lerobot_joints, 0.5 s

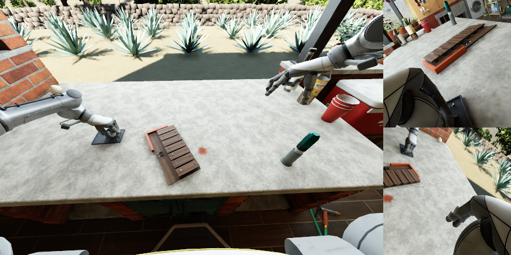R joints 123 101 -113 118 123 -51 -20, 539 -378 281, 0 0 -100, 64 77 0, 104, tips 9 -10 133, 26 112 135, 7 112 136, -11 43 71. L joints 61 71 -73 75 141 -70 -81, 597 397 7, -14 -16 -98, -12 98 -15, 0, tips 19 -45 122, 20 -57 123, 7 -47 75, -11 -44 67. Torso joints 609. Base. Camera 135 -4 549, 69 -3 -72, -4 -100 0
{"right_j1.pos": 122.7, "right_j2.pos": 101.0, "right_j3.pos": -113.2, "right_j4.pos": 118.2, "right_j5.pos": 123.2, "right_j6.pos": -51.4, "right_j7.pos": -19.8, "right_grip.pos": 100, "right_thumb_x.pos": 8.8, "right_thumb_y.pos": -9.8, "right_thumb_z.pos": 133.1, "right_index_x.pos": 25.8, "right_index_y.pos": 112.3, "right_index_z.pos": 134.9, "right_middle_x.pos": 7.1, "right_middle_y.pos": 112.2, "right_middle_z.pos": 135.7, "right_ring_x.pos": -11.1, "right_ring_y.pos": 43.4, "right_ring_z.pos": 71.1, "left_j1.pos": 61.0, "left_j2.pos": 71.3, "left_j3.pos": -72.8, "left_j4.pos": 75.1, "left_j5.pos": 140.9, "left_j6.pos": -69.7, "left_j7.pos": -80.7, "left_grip.pos": 0, "left_thumb_x.pos": 18.7, "left_thumb_y.pos": -44.9, "left_thumb_z.pos": 122.3, "left_index_x.pos": 19.5, "left_index_y.pos": -56.8, "left_index_z.pos": 123.2, "left_middle_x.pos": 7.3, "left_middle_y.pos": -46.9, "left_middle_z.pos": 74.7, "left_ring_x.pos": -10.7, "left_ring_y.pos": -43.7, "left_ring_z.pos": 66.8, "t1.pos": 608.9, "forward.pos": 0.0, "left.pos": 0.0, "turn_left.pos": 0.0}

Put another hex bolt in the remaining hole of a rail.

{"right_j1.pos": 122.7, "right_j2.pos": 101.0, "right_j3.pos": -113.2, "right_j4.pos": 118.2, "right_j5.pos": 123.2, "right_j6.pos": -51.4, "right_j7.pos": -19.8, "right_grip.pos": 100, "right_thumb_x.pos": 9.2, "right_thumb_y.pos": -9.8, "right_thumb_z.pos": 133.7, "right_index_x.pos": 26.0, "right_index_y.pos": 112.4, "right_index_z.pos": 134.6, "right_middle_x.pos": 7.1, "right_middle_y.pos": 112.4, "right_middle_z.pos": 135.6, "right_ring_x.pos": -11.1, "right_ring_y.pos": 43.1, "right_ring_z.pos": 70.3, "left_j1.pos": 61.0, "left_j2.pos": 71.3, "left_j3.pos": -72.8, "left_j4.pos": 75.0, "left_j5.pos": 140.9, "left_j6.pos": -69.7, "left_j7.pos": -80.7, "left_grip.pos": 0, "left_thumb_x.pos": 18.5, "left_thumb_y.pos": -47.4, "left_thumb_z.pos": 121.4, "left_index_x.pos": 19.6, "left_index_y.pos": -54.6, "left_index_z.pos": 122.3, "left_middle_x.pos": 7.2, "left_middle_y.pos": -46.9, "left_middle_z.pos": 72.8, "left_ring_x.pos": -10.7, "left_ring_y.pos": -44.7, "left_ring_z.pos": 64.8, "t1.pos": 608.9, "forward.pos": 0.0, "left.pos": 0.0, "turn_left.pos": 0.0}
